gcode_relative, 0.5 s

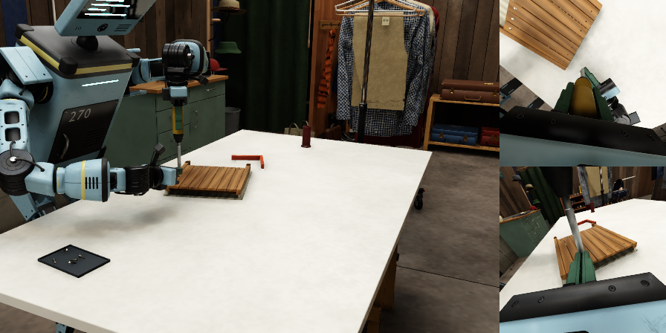R 506 -48 869, -3 99 -16, 100 3 0, 2. L 506 -38 1016, 0 0 -100, 65 -76 0, 34. Base. Camera 1361 -1259 1328, -43 86 -29, 89 45 2

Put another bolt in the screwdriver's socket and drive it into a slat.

T1 G91 G1 X0.1 Y-0.1 Z-0.9 A-0.3 B0.0 C-0.1 S14.8
T2 G91 G1 X0.0 Y0.0 Z0.0 A0.0 B0.0 C0.0 S24.5
